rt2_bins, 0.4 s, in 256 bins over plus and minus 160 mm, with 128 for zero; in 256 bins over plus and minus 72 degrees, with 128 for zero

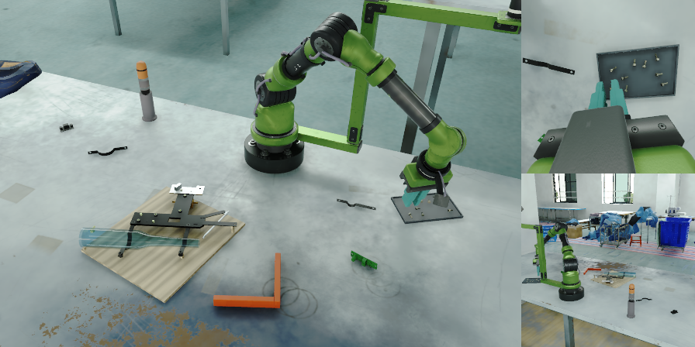R 99 396 50, -25 -20 -95, -60 80 -1, 12. Camera 1054 430 787, -73 -33 -60, -41 91 0

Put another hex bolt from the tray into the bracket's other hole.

0 127 128 122 128 128 129 222
